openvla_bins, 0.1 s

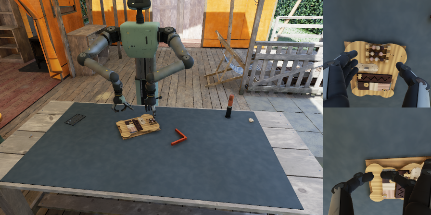R -334 33 1668, -1 86 51, 91 -20 36, 14, tips 0 -17 129, 23 102 129, 0 15 130, -23 101 131. L -79 40 1639, 1 85 52, 40 48 -78, 91, tips 0 55 145, 23 -54 147, 0 -54 146, -23 -54 146. Base. Camera 987, 0 -86 -52

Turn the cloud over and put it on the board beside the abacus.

128 128 128 128 128 128 28 128 128 128 128 128 128 128 128 128 128 128 128 128 128 128 128 128 128 186 128 128 128 128 128 128 128 128 128 128 128 128 128 134 128
